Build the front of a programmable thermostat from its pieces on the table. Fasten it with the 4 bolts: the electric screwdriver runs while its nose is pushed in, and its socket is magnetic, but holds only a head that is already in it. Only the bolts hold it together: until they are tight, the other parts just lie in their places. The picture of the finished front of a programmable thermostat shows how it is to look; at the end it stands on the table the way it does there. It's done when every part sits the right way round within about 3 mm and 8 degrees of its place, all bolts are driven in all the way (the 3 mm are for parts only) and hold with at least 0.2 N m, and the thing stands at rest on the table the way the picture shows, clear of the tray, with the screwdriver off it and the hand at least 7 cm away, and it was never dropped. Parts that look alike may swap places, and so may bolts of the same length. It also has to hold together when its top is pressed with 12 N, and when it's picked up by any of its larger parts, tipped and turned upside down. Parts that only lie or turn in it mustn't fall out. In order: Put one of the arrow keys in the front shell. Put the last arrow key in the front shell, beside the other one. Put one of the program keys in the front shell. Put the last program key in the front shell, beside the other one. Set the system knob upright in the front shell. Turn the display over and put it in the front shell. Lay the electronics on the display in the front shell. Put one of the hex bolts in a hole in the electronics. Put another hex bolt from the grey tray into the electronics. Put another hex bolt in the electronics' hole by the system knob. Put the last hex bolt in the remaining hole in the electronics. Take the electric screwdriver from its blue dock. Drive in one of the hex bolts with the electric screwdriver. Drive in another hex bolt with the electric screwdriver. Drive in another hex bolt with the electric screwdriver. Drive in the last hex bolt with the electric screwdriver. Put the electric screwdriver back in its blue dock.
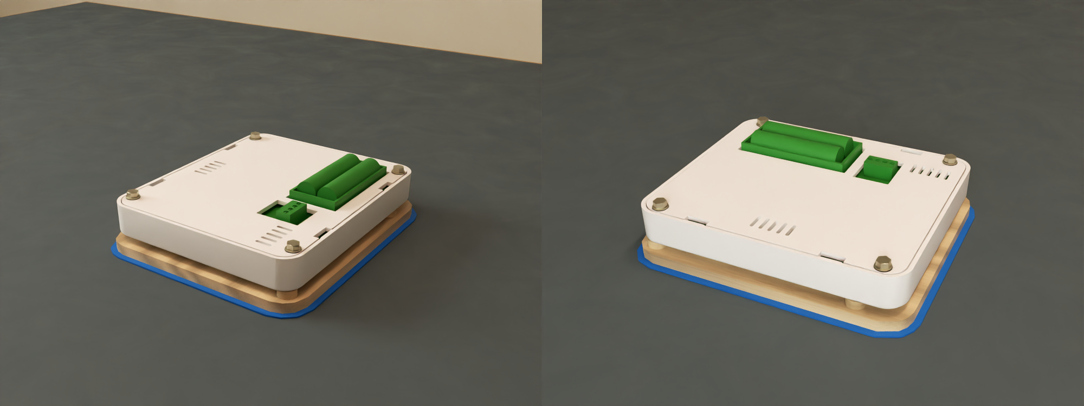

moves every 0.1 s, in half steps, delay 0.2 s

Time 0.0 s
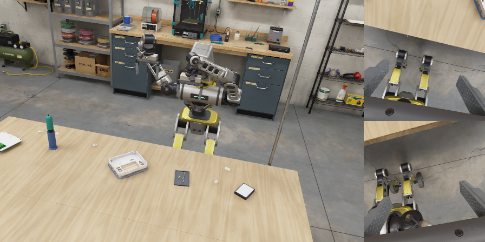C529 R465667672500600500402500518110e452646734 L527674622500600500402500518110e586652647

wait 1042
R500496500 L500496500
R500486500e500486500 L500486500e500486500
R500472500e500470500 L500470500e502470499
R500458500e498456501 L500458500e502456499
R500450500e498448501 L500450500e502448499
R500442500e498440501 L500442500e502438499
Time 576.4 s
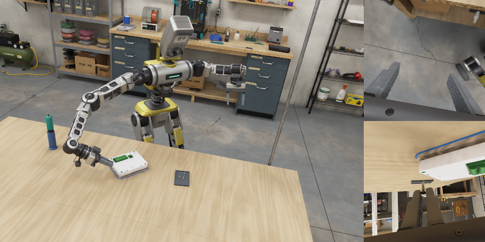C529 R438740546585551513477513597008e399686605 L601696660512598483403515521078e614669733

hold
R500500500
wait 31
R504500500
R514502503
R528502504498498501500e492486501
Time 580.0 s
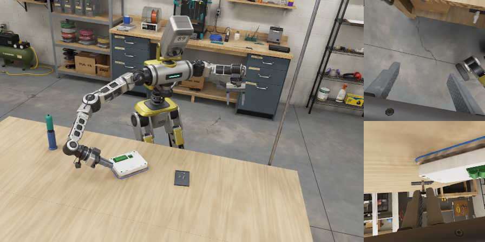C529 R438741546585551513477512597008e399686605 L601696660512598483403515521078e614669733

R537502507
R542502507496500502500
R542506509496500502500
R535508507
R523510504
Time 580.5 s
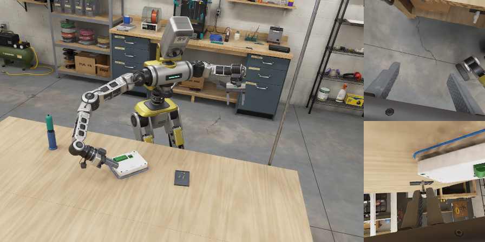C529 R447742547584552513476514596008e397683606 L601696660512598483403516521078e614670733

R509508501
R502506499
R500506500
R500506500
R500506500
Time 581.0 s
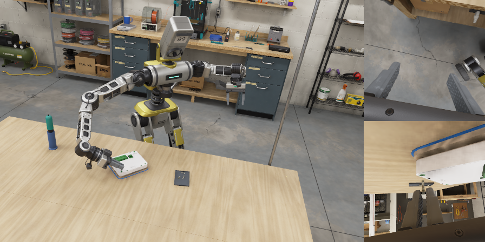C529 R451744548584552513476515596008e397685606 L601696660512598483403515521078e614670733

R500506500
R500506500
R500506500
hold
R503502501
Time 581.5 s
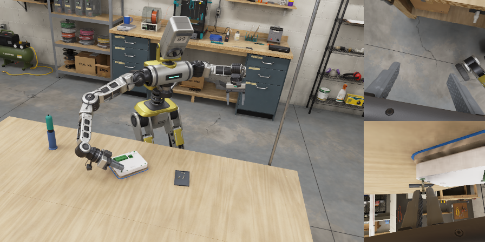C529 R451745548584552513476515596008e398686606 L601696660512598483403515521078e614670733

R503502501499498498500
R503502501500498494500
R500502500503500486500e513532501
R496502500504500477500
R493504499503500475500
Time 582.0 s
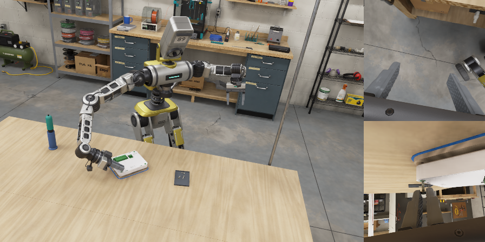C529 R451746548587548514476515596008e399689606 L601696660512598483403515521078e614669733

R495504498504500479500e533544495
R497504499503500486500
R498504501501500491500
R500504500500500496500
R500504500501500497500e513514499
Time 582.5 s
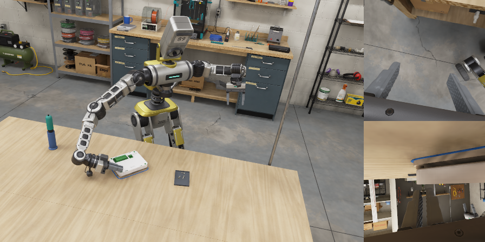C529 R450747548593533515479517596008e406698605 L601696660512598483403515521078e614669733

R498504501
hold
hold
hold
hold
hold
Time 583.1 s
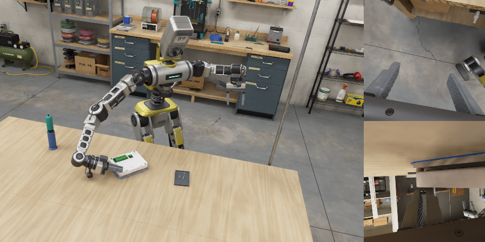C529 R450747548594531515479517596008e408700605 L601696660512598483403515521078e614669733

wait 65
R500500500500500500505
hold
R500500500500500500514
hold
R500500500500500500490
hold
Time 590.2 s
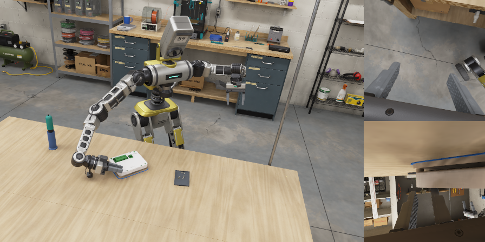C529 R450747548594531515479517596022e408700605 L601696660512598483403515521078e614669733

R500498500
hold
R497496499
R493490499
R486478497
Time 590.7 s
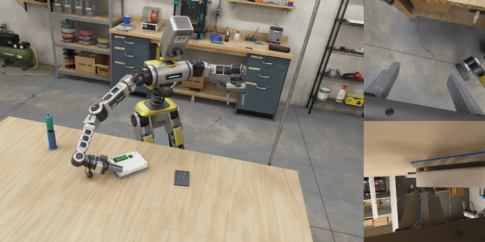C529 R450747548594531515479517596012e407700605 L601696660512598483403515521078e614669733

R479464496
R479452496496498500500
R488448496487496501500
R502454499477490503500e475478512
R520466501463484504500
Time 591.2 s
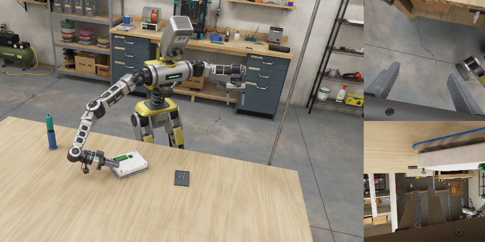C529 R446737547593532515478520595012e402694606 L601696660512598483403515521078e614669733

R533482502451478507504
R542498502443472508500
R546506503437468508500
R546508503436466507500
R546508503437462508500
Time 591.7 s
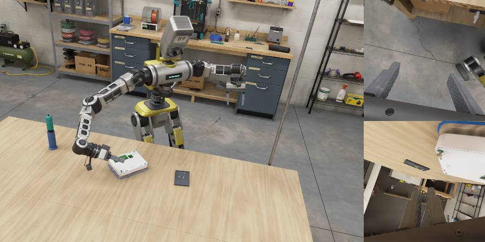C529 R456734548587547517454561565016e399691608 L601696660512598483403515521078e614669733

R546510501438460508500
R546510501441458509500
R546510503443456508500
R546510503443454508500
R545510504445452507500
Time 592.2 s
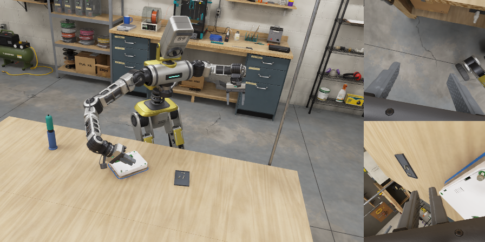C529 R467736548577561518437577510016e401693606 L601696660512598483403516521078e614669733

R544508502447450507500
R546508501449448508500
R546508501452448509505
R546508503454446508500
R546508501455442507497
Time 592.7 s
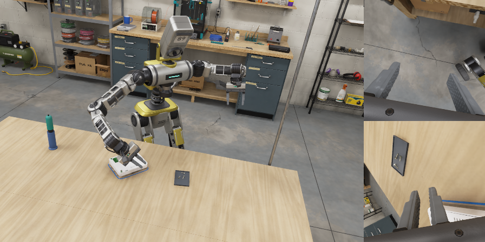C529 R479738549564575518443561445021e409696602 L601696660512598483403516521078e614669733

R546506501458440508500
R543506500458440508500
R544506502460438508500
R544508502464438508500
R546510501467436509500
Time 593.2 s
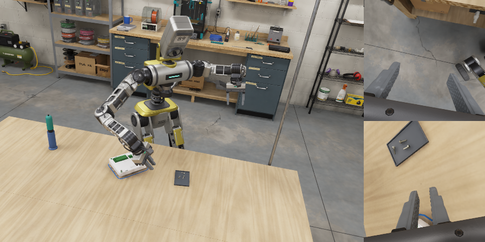C529 R492740549546587517489525404018e420699596 L601696660512598483403516521078e614669733

R546510501469434508500
R546506501471434508506
R544506502473432509503
R545506504476430510500
R545506504478430509500
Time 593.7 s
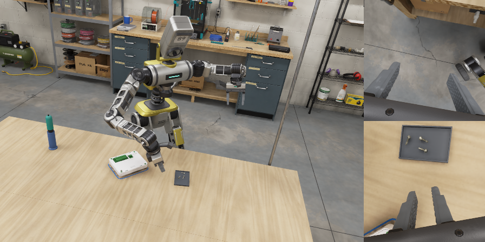C529 R503742550531594516541502409024e434699590 L601696660512598483403516521078e614669733

R544506502480430510500
R545508499484430509500
R546508501487428510500
R542510502489432509500
R538512502490438508500
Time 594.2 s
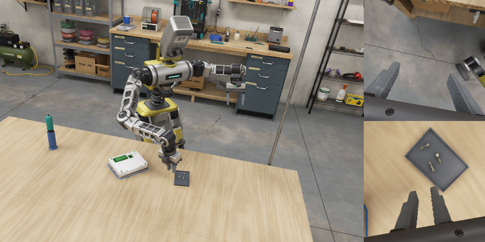C529 R516745550510598514591497459021e452695587 L601696660512598483403516521078e614669733

R529516501494450507500
R522518502496464506505
R513518501497478503500
R507516501
R503512501500498500497
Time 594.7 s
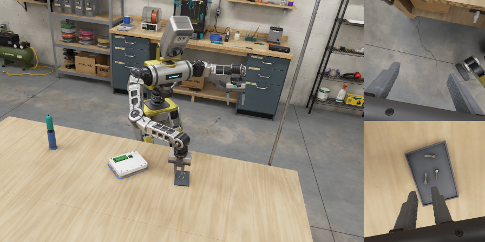C529 R522749550500599512600501493026e464693587 L601696660512598483403516521078e614669733

hold
hold
hold
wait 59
R500502500500500500497
R500508500
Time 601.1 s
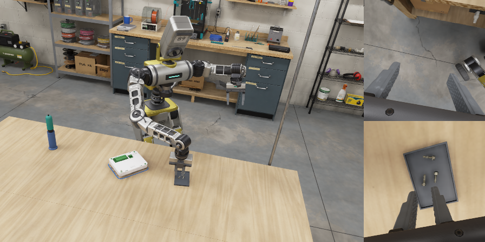C529 R522750551500599512600501494023e465694588 L601696660512598483403515521078e614669733

R500516500500498500494
R501526502500496500500
R501530502500494500500
R501528502
R501522502
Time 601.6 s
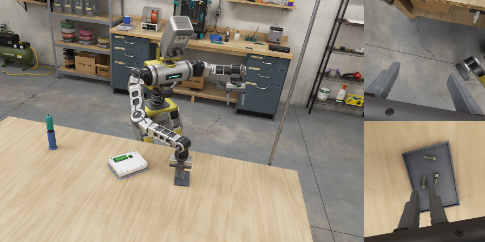C529 R522755551500599512600501496015e466695589 L601696660512598483403515521078e614669733

R499518503
R499510503500500500503
R501504502
R500504500500500500495
R498504501500500500482
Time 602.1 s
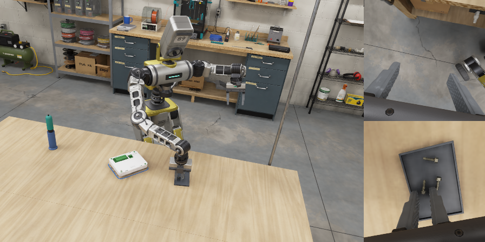C529 R522758551500599512600500497018e466697589 L601696660512598483403515521078e614669733

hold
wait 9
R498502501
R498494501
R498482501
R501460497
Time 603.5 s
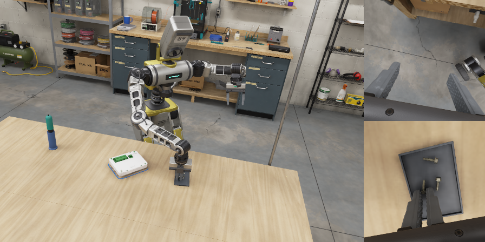C529 R522758551500599512600500497008e466697589 L601696660512598483403515521078e614669733

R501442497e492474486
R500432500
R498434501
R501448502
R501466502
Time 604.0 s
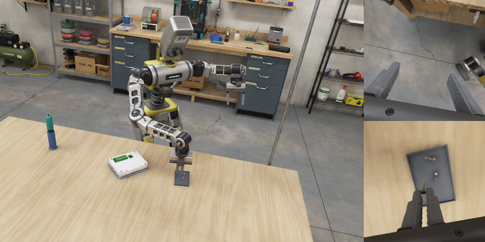C529 R522742551500599512600500497009e463691586 L601696660512598483403515521078e614669733

R500484500
hold
R500500500
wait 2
R496500500 L498500496 B500500493
R481500497500502500500 L495500487500504500500 B500500481
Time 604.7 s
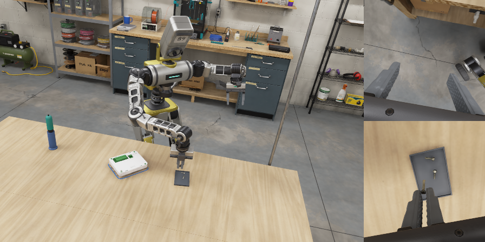C529 R522739551500599512600500497008e463690586 L601696660512598483403515521078e614669733

R459502491500508500500 L490500470500508500500 B500500466
R443502488502512499500 L483500457500510500500 B500500452
R438500491502512499500 L477500453500512500500 B500500441
R440500496500510500500 L476500458500512500500 B500500433
R451500501500510500500 L480500467500510500500 B500500427
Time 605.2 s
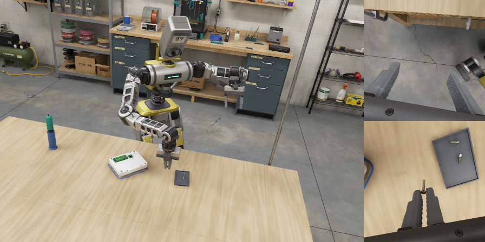C529 R491739547503599512597500477008e438691591 L591696637508598480410515540078e618670706

R463500504 L485500478500506500500 B500500425
R478500505500504500500 L488500487499504498500 B500500427
R494500502 L497500497 B500500431
R510500498501498502500 L507500506500498500500 B500500439
R525500492501494502500 L516500513500494500500 B500500449
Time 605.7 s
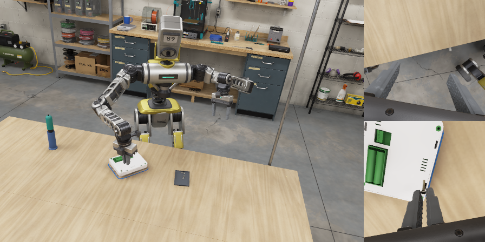C529 R443739554507599510585500447008e405692612 L566696608502598479427516567078e613671665

R540500486500492500500 L525500520500492500500 B500500462
R549500482500490500500 L532500526498490501500 B500500476
R558498479500488500500 L539500532499488503500
R561498480500488500500 L541500531500488500500
R552498483498490501500 L534500525502490499500
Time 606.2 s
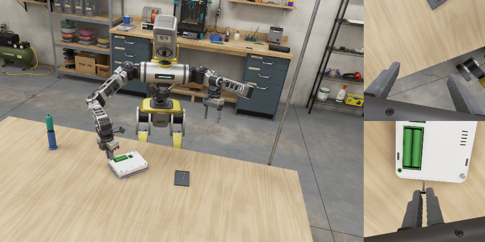C529 R435739557507599511581500442008e404691617 L561696603500598478431516571078e613670659

R529502491 L518500517
R511500495500498500500 L506500509500498500500
hold
R502500499 L502500499
hold
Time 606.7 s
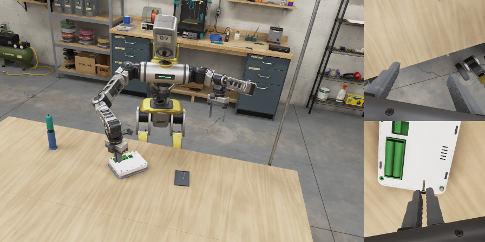C529 R444739554506599511585501447008e411690614 L567696608502598479427516567078e615670665

hold
hold
R500500500
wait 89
R498500505495494498500
R493500509488488496500
R487500516478478494500
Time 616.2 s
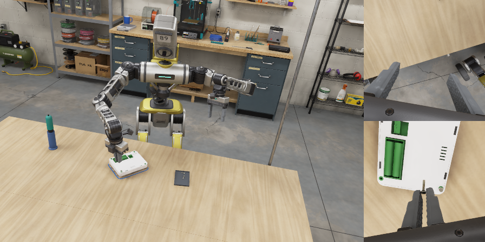C529 R444739554506599510585500448008e410690614 L567696608502598479427516567078e615670665

R481500523471470492500
R479498532460460492500
R477494539454454493500
R477492544449452497500
R477490544448452499500
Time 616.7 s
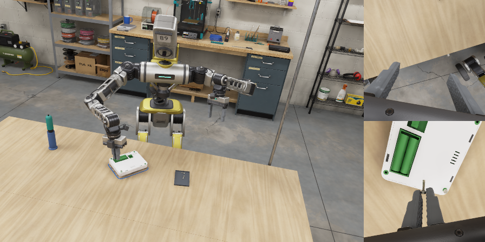C529 R440739560512598486595485474008e389695629 L567696608502598479427516567078e615670665

R477490544446452505500
R477488544445454507500
R477486544442458513500
R476486542442462517500
R479488539447466517500
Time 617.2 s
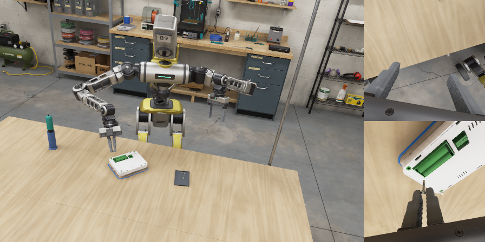C529 R432736573524579444595492529008e368687654 L567696608502598479427516567078e615670665

R480492536453472517500
R482500531459478517500
R487510527465482514500
R492520518474486511500
R498526512486492508500
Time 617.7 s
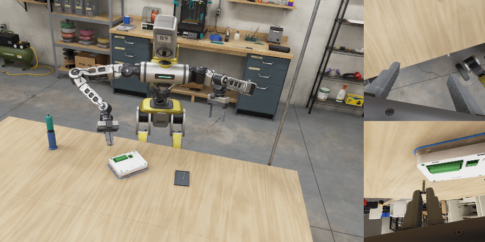C529 R428735582529557423586520547008e361674668 L567696608502598479427516567078e615670665

R500526504
R500522500498500501500
R500514500
hold
hold
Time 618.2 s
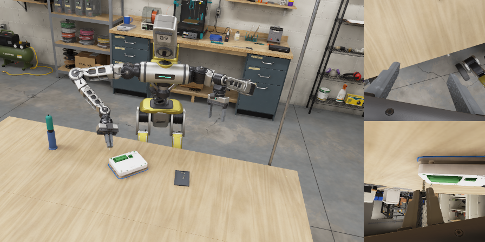C529 R427741584531551420582528549008e362678668 L567696608502598479427516567078e615670665

hold
hold
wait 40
R501500493
R505502485
R510502472499502498500
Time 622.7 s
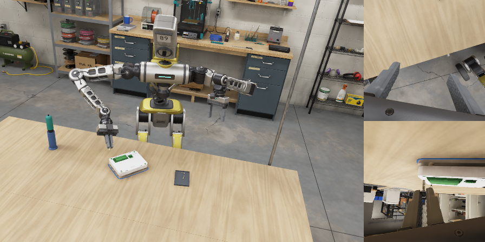C529 R427741583531551420582528549008e362678668 L567696608502598479427516567078e615670665

R513502462500504496500e513542488
R515504457
R516508459500502496500
R514508466500502496500
R509508479
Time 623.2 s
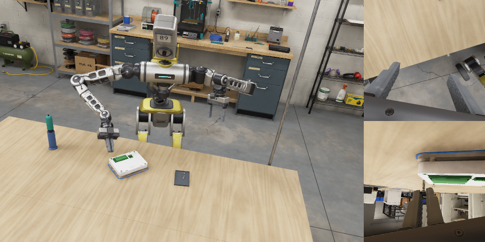C529 R431742574531550419584526548008e365688665 L567696608502598479427516567078e615669665

R503508490
R501506497
R502506499
R502506499
R499506498
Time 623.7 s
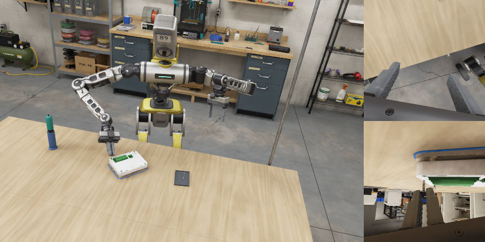C529 R432744571531550419585524547008e367691663 L567696608502598479427516567078e615669665

R499506498
R500506500
R500506500
R499504498
R501504497
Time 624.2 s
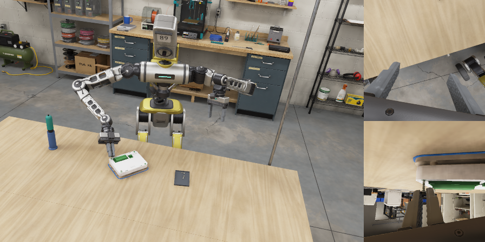C529 R432746571531550419585525547008e367692663 L567696608502598479427516567078e615669665

R501502497497500499500
R499500498493500499500
R500500500485500495500
R501500502479500491500
R501500502479500491500
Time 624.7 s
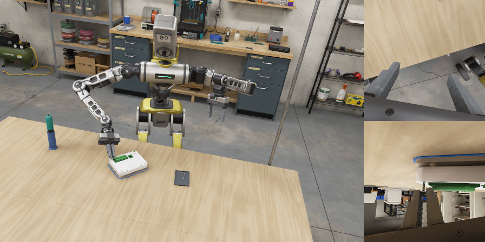C529 R432746571532545417585526546008e368695665 L567696608502598479427516567078e615669665

R501504502482500492500
R501504502488500496500
R501504502492500497500
hold
R500502500
